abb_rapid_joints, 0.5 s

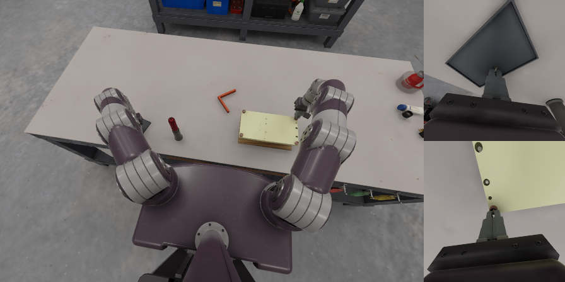R joints 19 75 17 40 -1 45 -18, 574 -370 120, 2 -3 -100, 0 100 -3, 5. L joints 43 90 11 44 -5 47 166, 381 500 18, -21 -10 -97, 42 -91 1, 2. Torso joints 838. Base. Camera 2 10 930, 39 6 -92, 16 -99 0
T_ROB_R: MoveAbsJ [19.3,75.4,16.9,40.0,-1.3,45.3,-18.5], vmax, fine, tool0;
T_ROB_R: g_MoveTo 4.5;
T_ROB_L: MoveAbsJ [42.6,89.8,10.9,44.0,-5.2,47.4,165.7], vmax, fine, tool0;
T_ROB_L: g_MoveTo 1.6;
Set_torso [838.1];
Set_base [0.0,0.0,0.0];

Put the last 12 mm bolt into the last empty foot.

T_ROB_R: MoveAbsJ [19.2,76.7,16.3,39.0,-1.3,45.5,-18.4], vmax, fine, tool0;
T_ROB_R: g_MoveTo 0.0;
T_ROB_L: MoveAbsJ [42.6,89.9,10.9,44.0,-5.2,47.4,165.7], vmax, fine, tool0;
T_ROB_L: g_MoveTo 0.0;
